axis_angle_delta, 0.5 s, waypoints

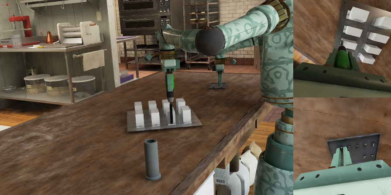R 496 -408 15, 0 0 -100, -36 93 0, 9. L 434 368 169, 0 1 -100, 57 -82 -1, 34. Base. Camera -202 1546 476, 52 -82 -25, -85 -52 -7

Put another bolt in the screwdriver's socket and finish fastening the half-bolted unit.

right position: 0.1 0.0 0.0; gripper: 0.7
left position: 0.0 0.0 -0.4; rotation: -0.34 0.93 -0.14 0.1; gripper: 0.1
base: 0.0 0.0 0.0
